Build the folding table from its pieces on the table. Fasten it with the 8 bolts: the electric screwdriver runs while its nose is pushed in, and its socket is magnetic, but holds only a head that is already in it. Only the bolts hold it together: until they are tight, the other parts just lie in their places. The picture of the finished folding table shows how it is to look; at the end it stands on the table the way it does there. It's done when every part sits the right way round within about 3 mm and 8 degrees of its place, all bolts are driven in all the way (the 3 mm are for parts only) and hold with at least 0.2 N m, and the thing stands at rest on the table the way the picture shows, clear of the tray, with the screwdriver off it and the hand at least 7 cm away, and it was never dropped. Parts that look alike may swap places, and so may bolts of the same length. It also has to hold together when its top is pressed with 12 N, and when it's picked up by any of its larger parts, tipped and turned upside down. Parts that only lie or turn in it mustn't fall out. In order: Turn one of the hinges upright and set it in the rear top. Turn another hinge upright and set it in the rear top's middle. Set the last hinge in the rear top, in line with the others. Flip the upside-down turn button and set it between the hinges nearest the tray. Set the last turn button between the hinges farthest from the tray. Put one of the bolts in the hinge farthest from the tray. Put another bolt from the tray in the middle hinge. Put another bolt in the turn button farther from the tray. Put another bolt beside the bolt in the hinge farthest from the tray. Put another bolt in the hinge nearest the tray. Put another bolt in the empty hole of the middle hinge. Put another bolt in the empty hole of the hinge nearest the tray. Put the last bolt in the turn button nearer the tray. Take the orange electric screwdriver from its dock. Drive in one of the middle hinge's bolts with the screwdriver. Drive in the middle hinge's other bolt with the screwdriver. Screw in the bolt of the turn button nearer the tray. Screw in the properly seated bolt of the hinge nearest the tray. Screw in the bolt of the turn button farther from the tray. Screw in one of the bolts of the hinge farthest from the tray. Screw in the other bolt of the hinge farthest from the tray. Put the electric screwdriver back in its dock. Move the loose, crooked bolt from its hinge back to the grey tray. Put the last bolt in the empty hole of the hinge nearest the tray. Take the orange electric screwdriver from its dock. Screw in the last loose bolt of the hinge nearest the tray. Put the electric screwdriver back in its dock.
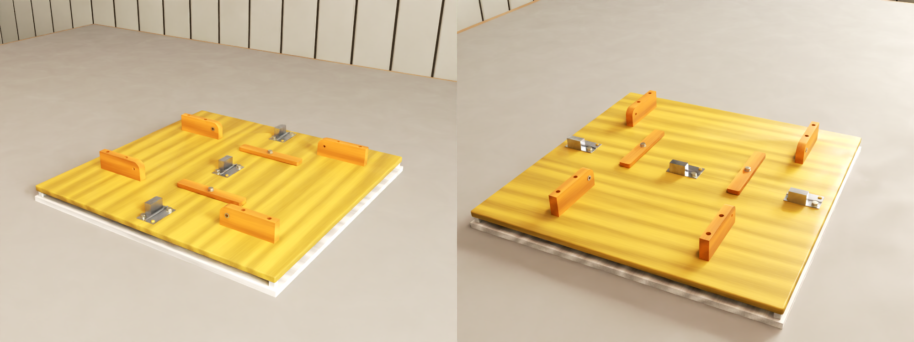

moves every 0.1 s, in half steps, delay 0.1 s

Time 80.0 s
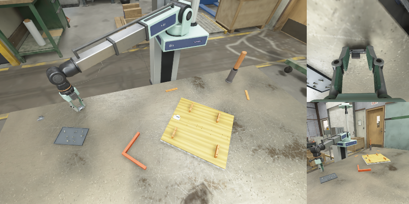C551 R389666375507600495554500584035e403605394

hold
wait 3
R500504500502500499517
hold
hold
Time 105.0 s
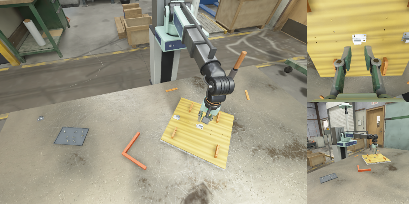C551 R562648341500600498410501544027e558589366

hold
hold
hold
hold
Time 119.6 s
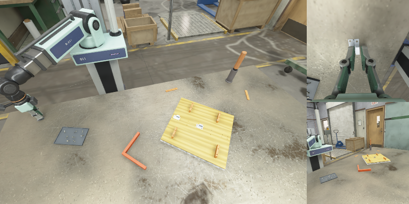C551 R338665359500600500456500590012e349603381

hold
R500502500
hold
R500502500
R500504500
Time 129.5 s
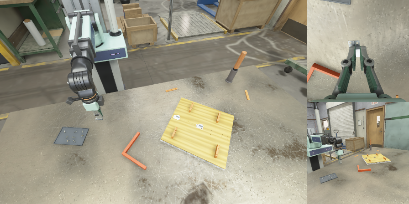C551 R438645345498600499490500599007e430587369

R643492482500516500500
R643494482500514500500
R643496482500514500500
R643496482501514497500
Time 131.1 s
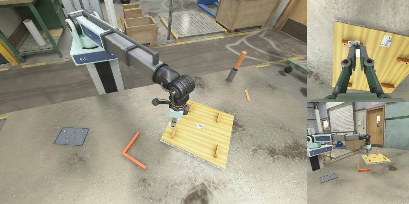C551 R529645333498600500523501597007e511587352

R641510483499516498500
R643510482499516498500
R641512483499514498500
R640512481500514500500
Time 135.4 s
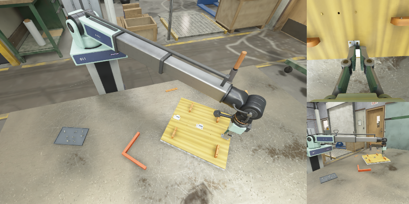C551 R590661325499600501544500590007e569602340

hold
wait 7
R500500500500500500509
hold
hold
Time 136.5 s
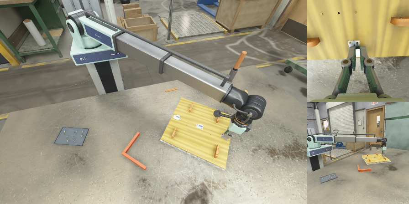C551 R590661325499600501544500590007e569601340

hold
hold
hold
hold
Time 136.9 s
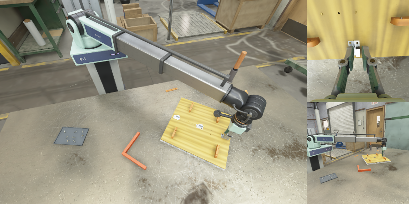C551 R590661325499600501544500590016e569601340

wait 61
R500496500
R500492500
R500484500
R497478502
R493468507500498500500
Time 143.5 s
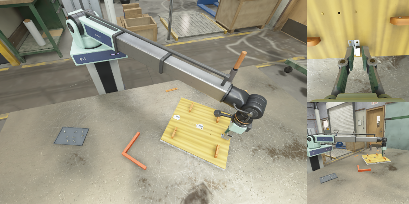C551 R590660325499600501544500590016e569600340

R485462517501494497500
R472456535501490494500
R457454551503484491509
R439454572504480488500
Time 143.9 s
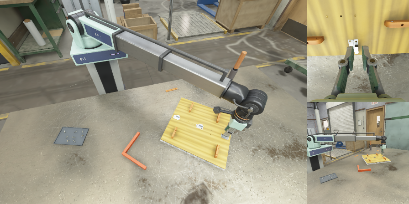C551 R587654328501600501541499591017e564594344

R428460587503476486500
R420468597502472484500
R416474602503470482500
R415480605503470482500
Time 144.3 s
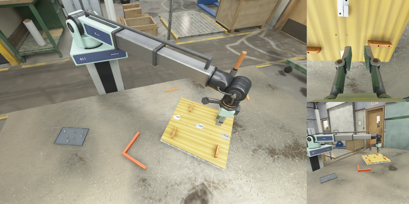C551 R576647342508600503528494596025e547589357

R413484606503470482500
R413490606501470483500
R413496606501470483500
R413500606500472481500
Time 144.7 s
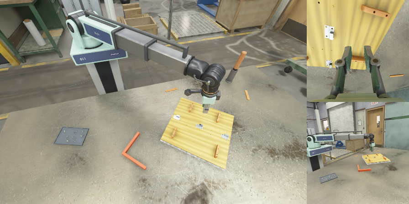C551 R563645359517598506511492599025e528588372

R415504605500472481500
R412508604500472481500
R412514604499470479500
R412518604497472481500
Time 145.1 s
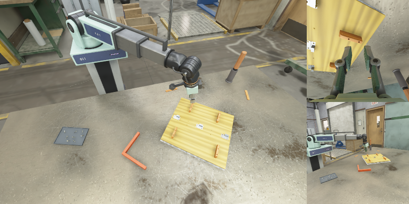C551 R549646376526596510494492599026e509590387

R414524603497472481500
R416528602495472482500
R418534598495474482500
R422542593495474482500
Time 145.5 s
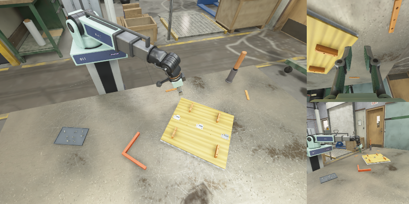C551 R535650392535593512477495597026e491595402

R432546582496478483500
R445548569496482486500
R459546550496488491500
R475538531498492494500
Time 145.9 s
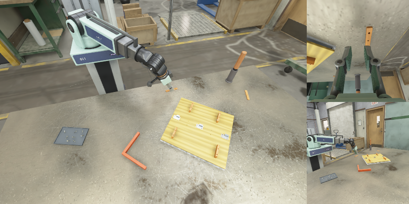C551 R525657406542590515466501594026e478602412

R486530516
R494520506
hold
R500506500
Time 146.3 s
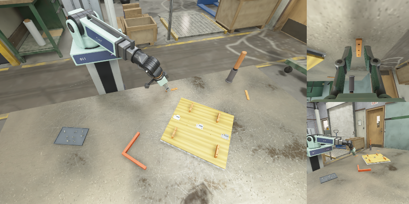C551 R523662409543589516463501593026e476606414

hold
R500502500
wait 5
R500500500500500500496
hold
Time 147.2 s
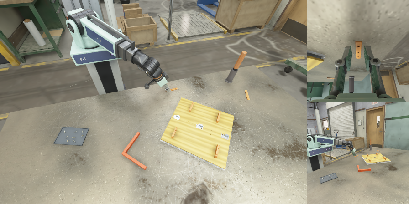C551 R522662409543589516463501593026e476606414

R501500502500502500500
R504500502
R505500504500504500500
R505500504
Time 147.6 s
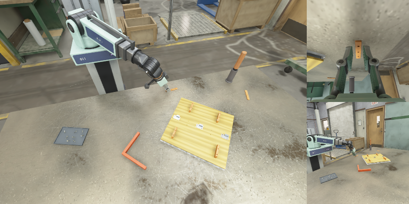C551 R523662409543589515464501593022e476606414

R505500504500504500500
R502504503
R501508502
R501512502
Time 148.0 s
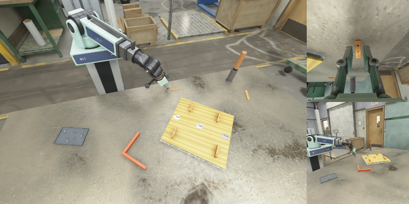C551 R523663409543589514466501594022e477606415

R501514502
R500514500
R500510500
hold
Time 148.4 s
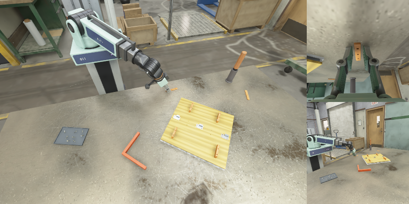C551 R524665409544589514466501594021e477608415

R500504500
R500500500
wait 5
R500500500500500500490
hold
hold
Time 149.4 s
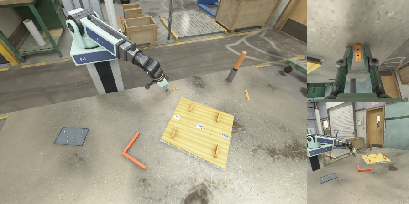C551 R524665409544589514466501594012e477608415

hold
R500500500500500500497
hold
hold
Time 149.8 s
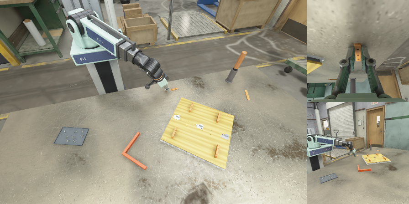C551 R524665409543589514466501594012e477608415

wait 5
R500498500
R500496500
R502490499498500501500
R503482498496500500500
R509466496488498508500
R514448496480494513500
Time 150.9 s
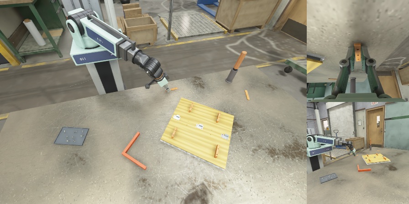C551 R524663409543589513466502594012e477606416

R516430495467490523500
R512418497456488531500
R507416500447484539500
R502420503439482546500
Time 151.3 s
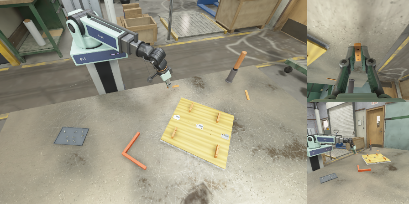C551 R526652409531595498460515590012e486593423

R500430504438480552500
R500440504438480554500
R503452505438480559500
R507462503439482561500
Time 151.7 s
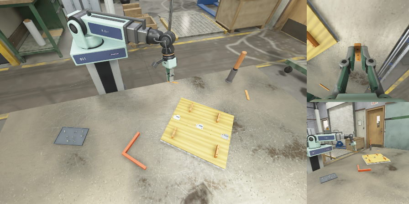C551 R526641409505595468444530577012e499586438

R508474502441482564500
R510484501442484566500
R510496501446486568500
R511506502447488570500
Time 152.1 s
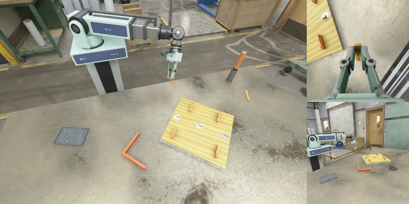C551 R526637409479576439426529561012e514593450

R511520502450490570500
R512536504450492570500
R510550505455494567500
R509560503461498558500
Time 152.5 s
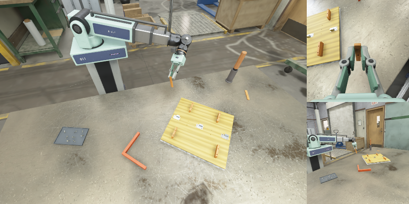C551 R528641409460544420415514550012e527613459

R508558505470498546500
R507552503478500533500
R504538502487500520500
R501524502
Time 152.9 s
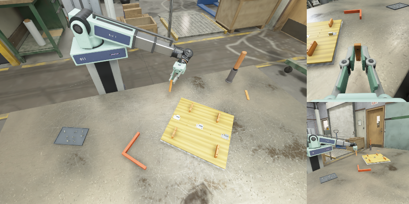C551 R529650410452519414413500549012e532631461

hold
R500506500
R501506502503500498500
R503508505508500495500
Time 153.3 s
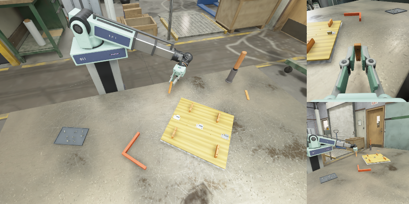C551 R529652410452516414413498549012e532633461

R506508510518500491500
R510508515528500484500
R512510518538500478500
R512512523546500472500
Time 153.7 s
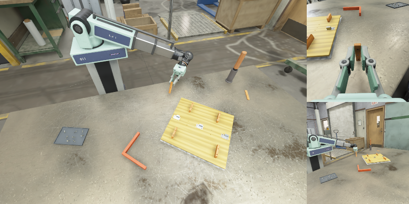C551 R530653412453527416413498548012e532627462

R513514525553500471500
R515516526554500470500
R514518522556500469500
R513520520556500469500
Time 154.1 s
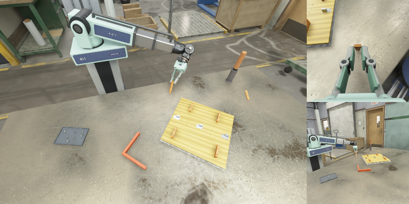C551 R532655416459556427412499548013e530614459

R511524517556500469500
R510524515558500468500
R505526511558500468500
R504526509558500468500
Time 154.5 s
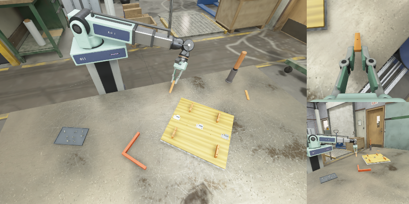C551 R535658420471581448412499548013e524606451

R503528508555500467500
R503526505555500467500
R502524503552500469500
R501524502546500472500
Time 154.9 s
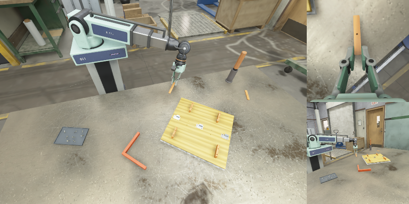C551 R535663421487596476412500547013e516603439

R500520500538500478500
R499514498528500484514
R501508497517500489513
hold
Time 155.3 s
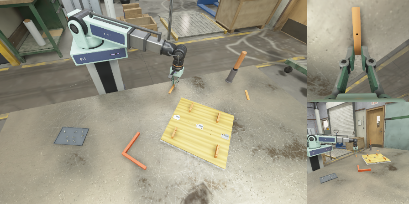C551 R535666421498600496412500547025e511604430

hold
hold
hold
hold
hold
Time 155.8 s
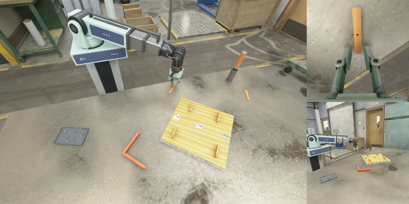C551 R535666421500600498412501547026e510604430

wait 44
R499498498
R496498493
R492496488
R487496480
R483496473
R482498469
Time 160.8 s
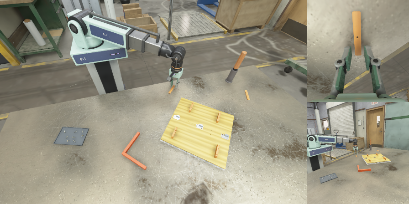C551 R534665419500600499412501547026e509603427

R482500469
R487500475
R488500482
R492500488
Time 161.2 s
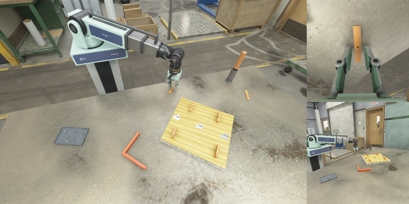C551 R531665414500600499412501547026e507603424

hold
hold
hold
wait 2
R500500500501500502496
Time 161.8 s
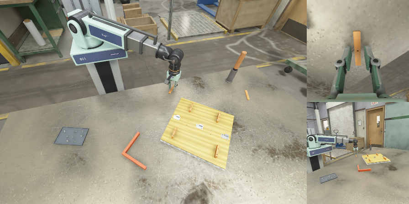C551 R531665413500600499412501547026e506603423

hold
hold
hold
R500502500
